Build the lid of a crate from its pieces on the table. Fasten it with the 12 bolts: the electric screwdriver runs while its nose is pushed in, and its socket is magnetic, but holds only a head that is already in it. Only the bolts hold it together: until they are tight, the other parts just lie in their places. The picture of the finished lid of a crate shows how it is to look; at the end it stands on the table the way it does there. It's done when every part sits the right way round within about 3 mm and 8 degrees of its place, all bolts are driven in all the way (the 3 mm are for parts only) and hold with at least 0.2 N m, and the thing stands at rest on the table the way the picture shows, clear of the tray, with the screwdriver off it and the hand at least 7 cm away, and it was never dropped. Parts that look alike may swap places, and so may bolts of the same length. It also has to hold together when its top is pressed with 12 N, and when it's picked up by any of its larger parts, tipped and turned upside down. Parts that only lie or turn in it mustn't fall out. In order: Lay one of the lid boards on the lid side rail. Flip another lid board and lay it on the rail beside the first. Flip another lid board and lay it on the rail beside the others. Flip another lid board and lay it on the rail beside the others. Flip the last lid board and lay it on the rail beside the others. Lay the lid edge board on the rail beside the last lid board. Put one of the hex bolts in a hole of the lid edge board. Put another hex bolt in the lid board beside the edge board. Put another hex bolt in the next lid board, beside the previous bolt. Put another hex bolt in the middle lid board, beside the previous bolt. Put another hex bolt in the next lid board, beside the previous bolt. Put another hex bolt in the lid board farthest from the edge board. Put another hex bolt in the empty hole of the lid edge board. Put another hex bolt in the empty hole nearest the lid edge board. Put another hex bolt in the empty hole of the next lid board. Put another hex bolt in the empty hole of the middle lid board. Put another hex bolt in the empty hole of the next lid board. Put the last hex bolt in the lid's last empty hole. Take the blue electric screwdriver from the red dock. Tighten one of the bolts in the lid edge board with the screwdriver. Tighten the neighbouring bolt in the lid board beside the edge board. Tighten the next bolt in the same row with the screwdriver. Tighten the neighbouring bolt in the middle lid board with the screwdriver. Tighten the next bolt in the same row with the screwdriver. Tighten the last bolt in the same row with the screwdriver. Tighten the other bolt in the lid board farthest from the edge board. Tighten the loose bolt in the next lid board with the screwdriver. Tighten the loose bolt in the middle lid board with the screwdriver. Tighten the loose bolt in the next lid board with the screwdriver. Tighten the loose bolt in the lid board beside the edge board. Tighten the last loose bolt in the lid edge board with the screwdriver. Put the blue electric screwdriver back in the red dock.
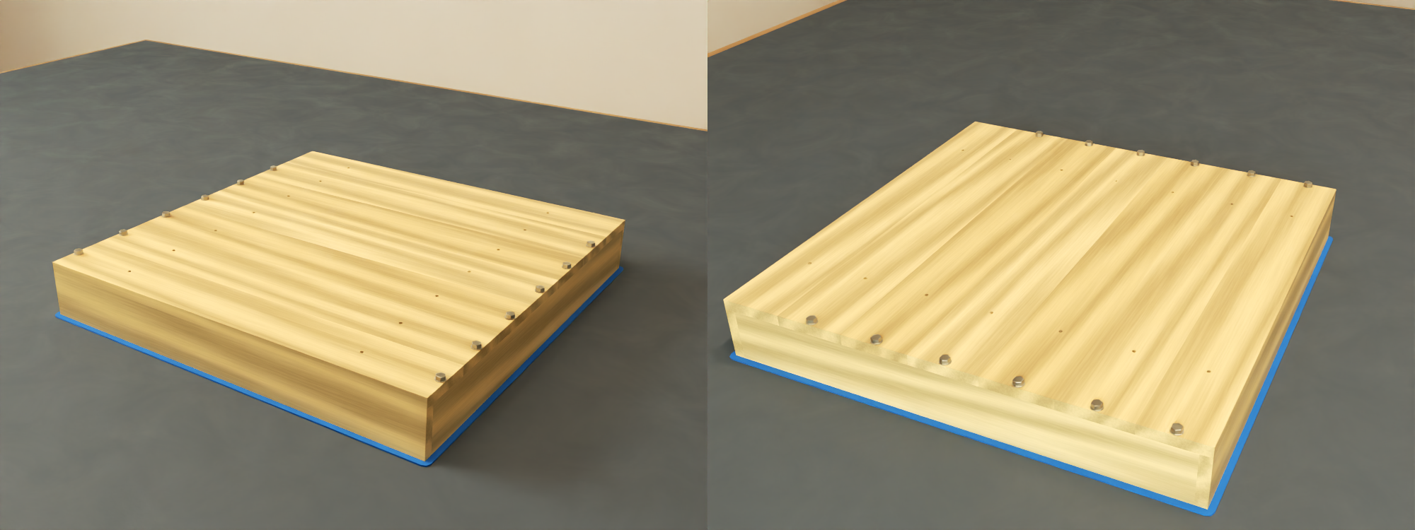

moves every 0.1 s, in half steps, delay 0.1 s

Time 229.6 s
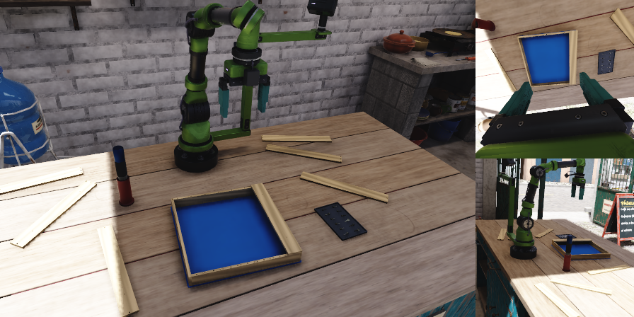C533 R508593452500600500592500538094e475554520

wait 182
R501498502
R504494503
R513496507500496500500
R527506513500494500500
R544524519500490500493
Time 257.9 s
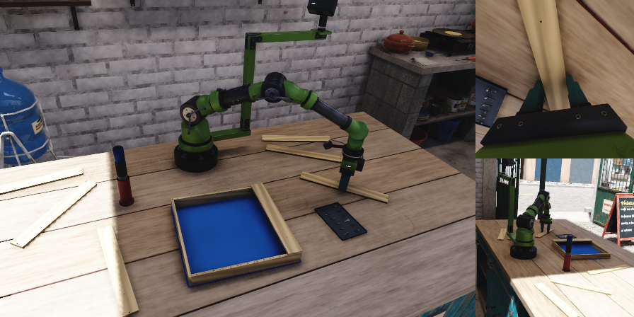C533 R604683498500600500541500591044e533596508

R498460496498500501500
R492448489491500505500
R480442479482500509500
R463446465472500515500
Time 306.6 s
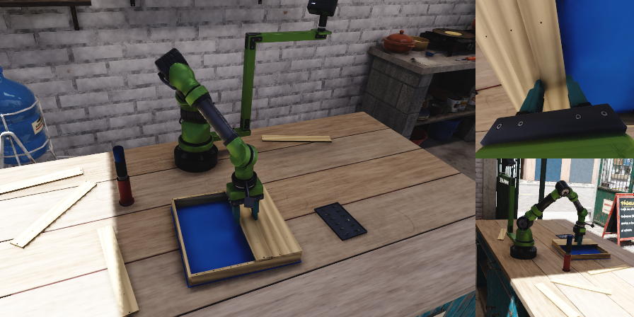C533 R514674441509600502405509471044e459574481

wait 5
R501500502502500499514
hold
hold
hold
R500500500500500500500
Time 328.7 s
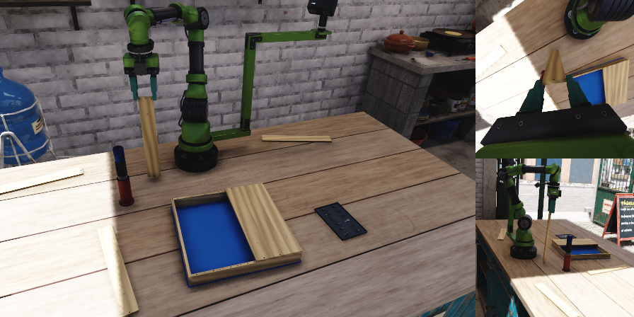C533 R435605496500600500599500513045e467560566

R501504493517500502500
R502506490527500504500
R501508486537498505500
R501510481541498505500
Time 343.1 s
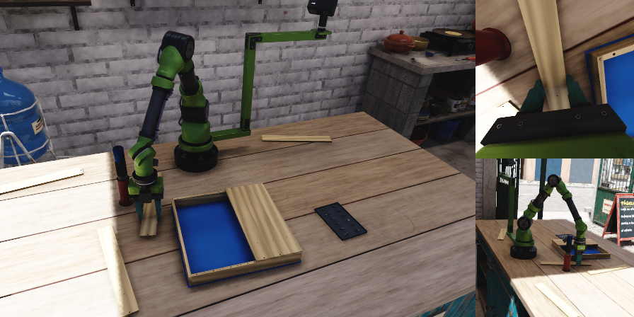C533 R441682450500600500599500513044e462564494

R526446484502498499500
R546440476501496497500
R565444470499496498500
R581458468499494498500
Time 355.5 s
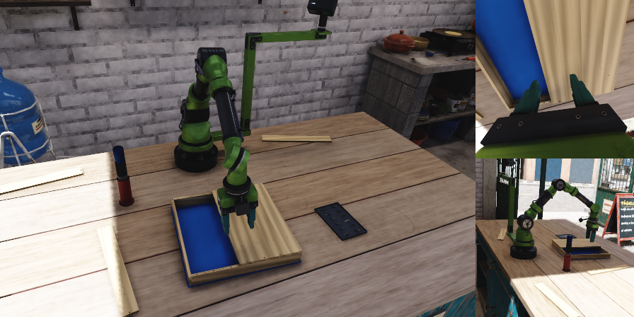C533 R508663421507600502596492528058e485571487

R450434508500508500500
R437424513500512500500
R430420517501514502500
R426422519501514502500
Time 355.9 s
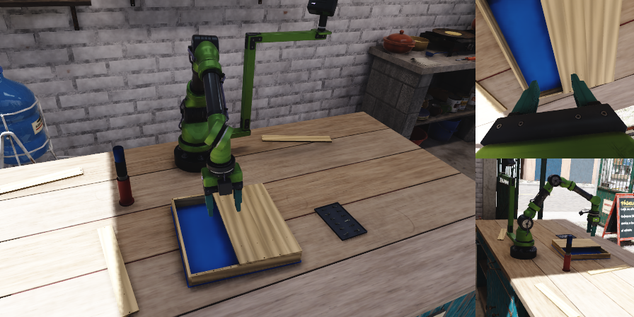C533 R496648424508600501597492521062e480565494

R424424520501514502500
R423426521500516500500
R421432526500518500500
R417442531501518502503
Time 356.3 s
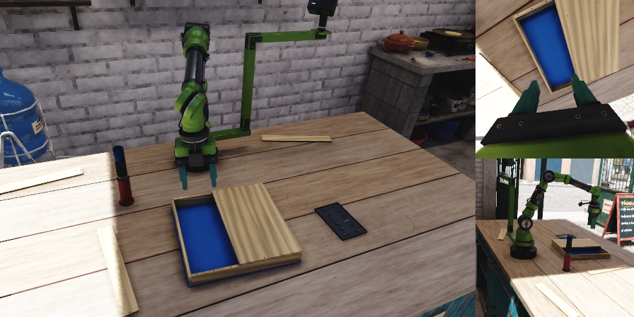C533 R480631428508600500599492510062e474559503

R411456534501520502500
R406470536501522502500
R403484540501522502494
R404492542501524502500
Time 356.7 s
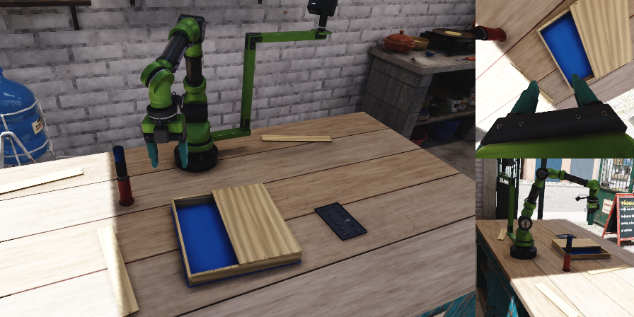C533 R460623436507600499600493494065e469556512

R404496545501526502500
R403498547502526504500
R405500551502526504500
R407500552501526502500
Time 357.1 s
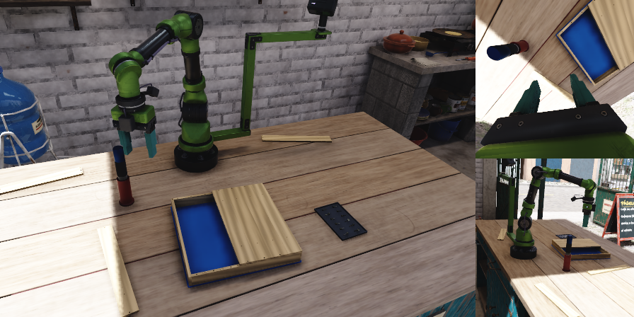C533 R436622448505600499596495473059e465554519

R408502553501526502500
R409502555501528502500
R409500555501528502500
R409500555502528504500
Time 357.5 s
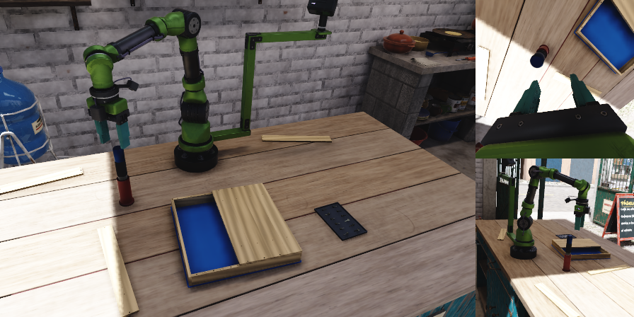C533 R419622458504600498589496456059e463554520

R410500557502526504500
R411502559501526502500
R413508562501526502500
R417516562501524502500
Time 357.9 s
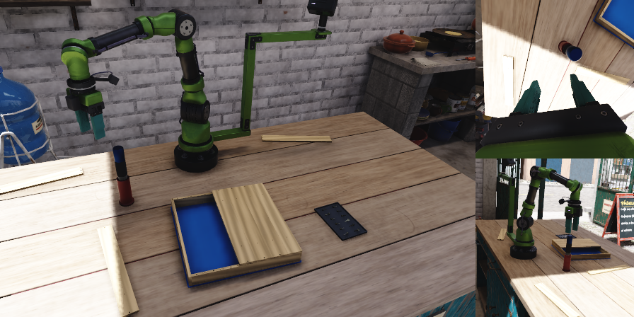C533 R399622471502600498579497438059e460555519

R424532561501522502500
R432550559501522502500
R441566556503520501500
R449578552503516501500
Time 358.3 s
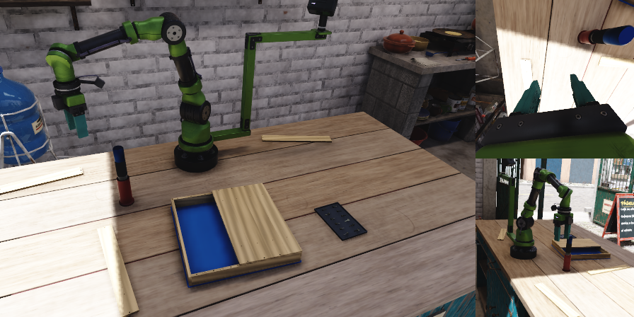C533 R383631484501600499567498426059e454557514

R454586549501514502500e464524458
R459590547501514502500e464530449
R462594543501514502500e458536447
R464596544501512502500e453546446
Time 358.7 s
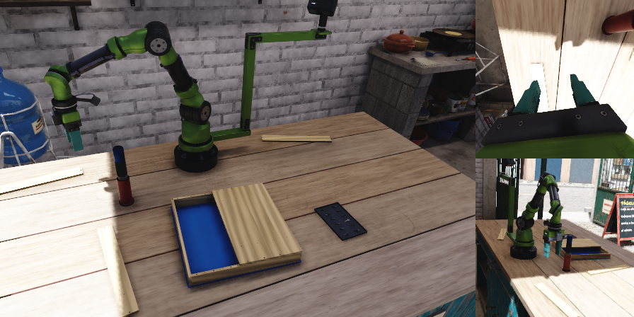C533 R374650494501600500558499419059e445562505

R468592542501510502500e453554441
R471590540501510502500e453562441
R476578531501508502500e458562450
R484562520500506500500e469556458
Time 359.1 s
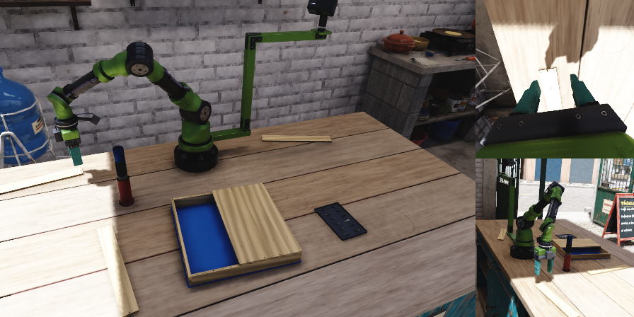C533 R367670503501600500552500414059e435574492

R490540512e482540471
R496522505
R500510500
hold
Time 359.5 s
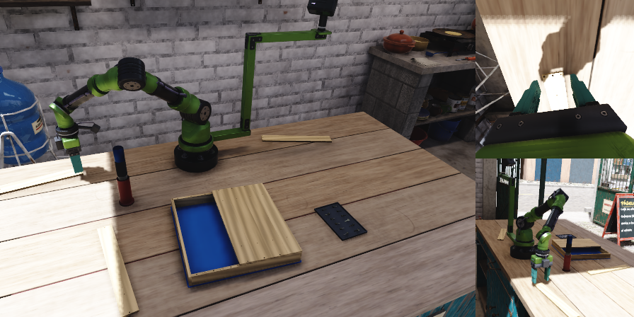C533 R365678506501600500550500414059e429583486

hold
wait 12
R500504500
R499512503500502500500e498510492
R500520504
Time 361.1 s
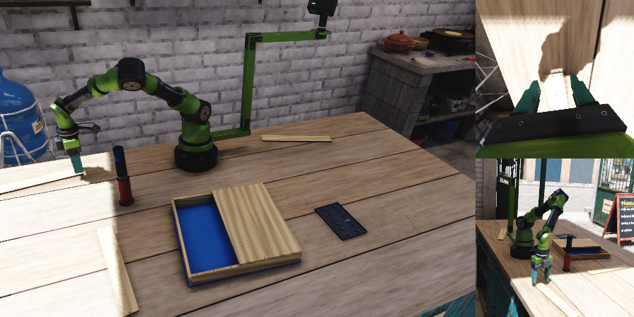C533 R365679506501600500550500414059e429583486

R500526504e493518488
R500524504
R501516502e498518488
R500508500
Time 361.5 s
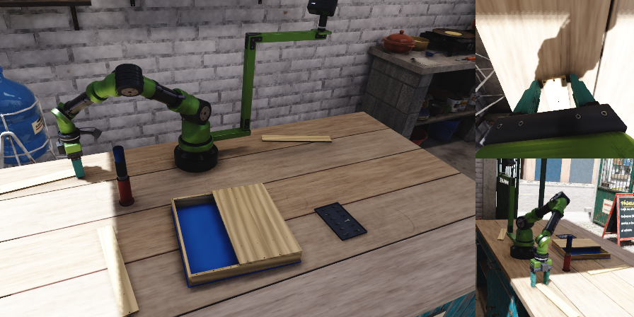C533 R365683506501600500550500413059e428587484

hold
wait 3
R500502500500500500497
hold
hold
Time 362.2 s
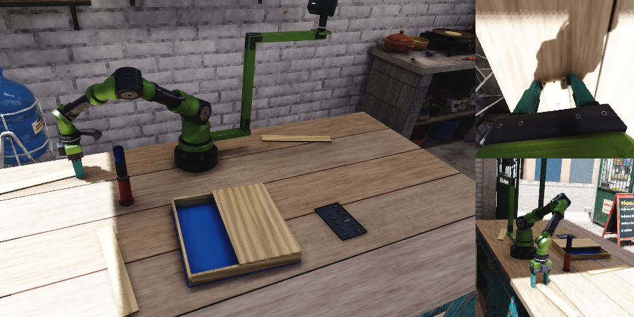C533 R365684506501600500549500413059e428588483

hold
R500502500498500501497
hold
R502500499500500500497
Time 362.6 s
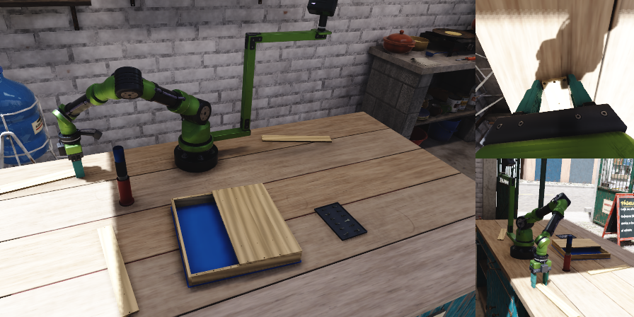C533 R365684507500600500549500413053e428588483

hold
R500500500500500500497
hold
R500500500500500500497
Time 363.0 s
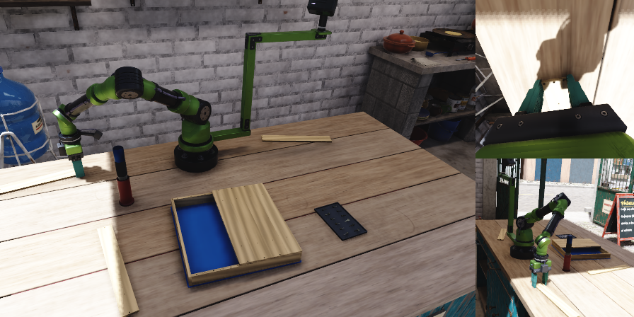C533 R365684506500600500549500413047e428588483

hold
R500500500500500500497
hold
hold
R500500500500500500496
R500500500500500500509
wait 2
R500492500
R500478500
R500456500
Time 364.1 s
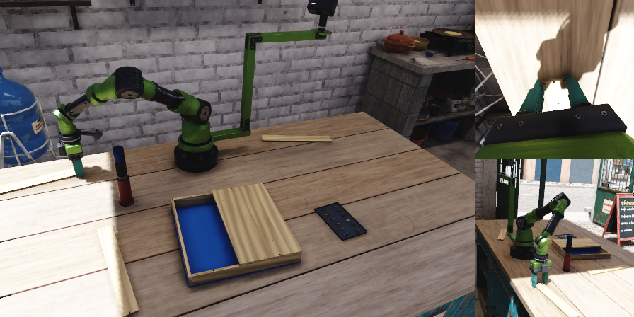C533 R365684507500600500549500413045e428588483

R500438500e520474508
R498420501
R500410500
R500404500
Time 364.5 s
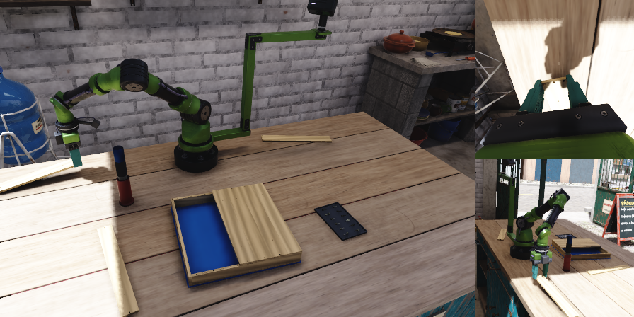C533 R365671507500600500549500413045e433582485

R502404499e527466522
R502404499
R504406498500498500500
R506408499500496500500
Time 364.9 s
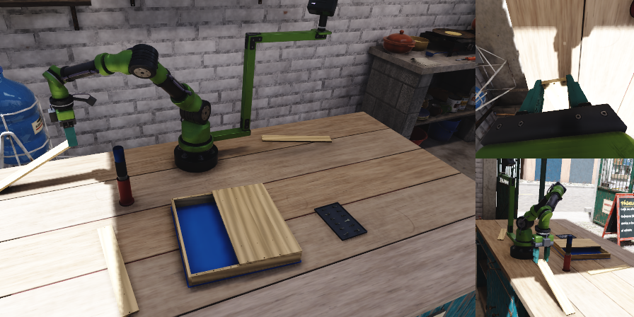C533 R365650506500600500549500413045e439573490

R506412499499496498500e519476524
R508418498499496498500
R511426499500494500500
R512434498500494500500
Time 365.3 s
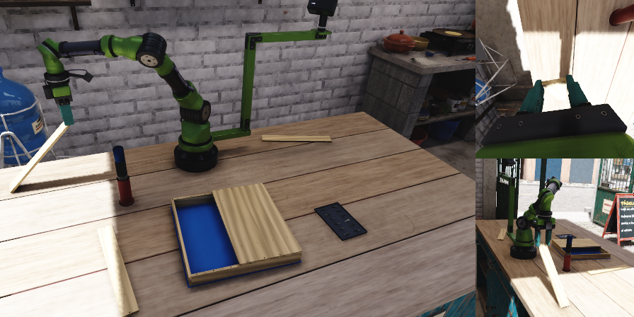C533 R367630506500600500552500414045e443567496

R514442497500494500500
R512452498500494500500
R511460499500494500500
R511466499499494498500
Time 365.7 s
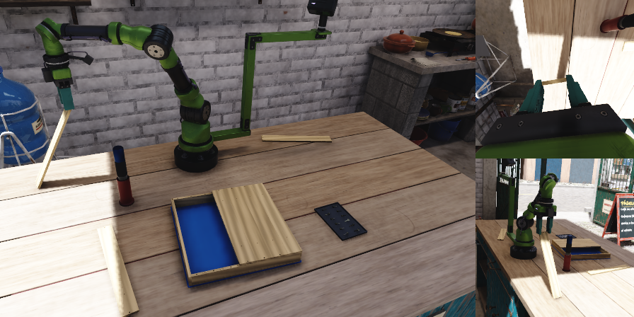C533 R370617506500600500556500417045e447563501

R512470496499494498500
R516470496500492500500e513494507
R522466495500490500500
R535464488500484500500
